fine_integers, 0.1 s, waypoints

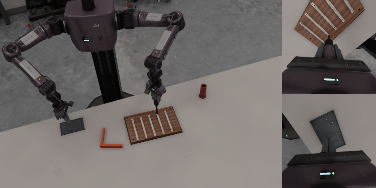R 476 -199 813, 11 17 -98, 99 -10 9, 2. L 440 355 922, 1 0 -100, -65 -76 0, 31. Base. Camera 1642 324 2324, -66 -3 -75, 3 100 -7
47555,-19893,81323,-22678,-20735,-3077,182,44038,35472,92168,-29471,10836,-86,3139,0,0,0

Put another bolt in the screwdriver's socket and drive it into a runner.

47257,-16078,82002,-22528,-18738,-6130,0,44041,35539,91830,-29491,10853,-152,0,-3,-2,-6
